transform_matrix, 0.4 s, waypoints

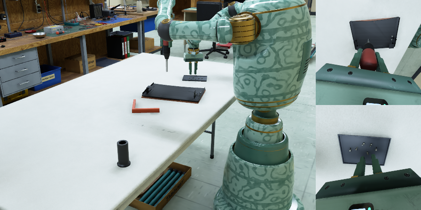R 519 -277 39, 0 1 -100, 79 62 1, 19. L 531 29 271, 0 0 -100, -100 9 0, 36. Base. Camera -322 1530 648, 48 -79 -38, -86 -51 -2
right matrix: -0.618 0.786 -0.001 0.519 0.786 0.618 0.012 -0.277 0.010 0.006 -1.000 0.039; gripper: 0.019
left matrix: -0.086 -0.996 -0.003 0.531 -0.996 0.086 0.004 0.029 -0.004 0.003 -1.000 0.271; gripper: 0.036
base: 0.000 0.000 0.000

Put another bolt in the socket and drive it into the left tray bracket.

right matrix: -0.595 0.804 -0.004 0.520 0.804 0.595 0.007 -0.279 0.008 0.001 -1.000 0.039
left matrix: -0.087 -0.996 -0.002 0.531 -0.996 0.087 0.002 0.029 -0.002 0.002 -1.000 0.272; gripper: 0.026
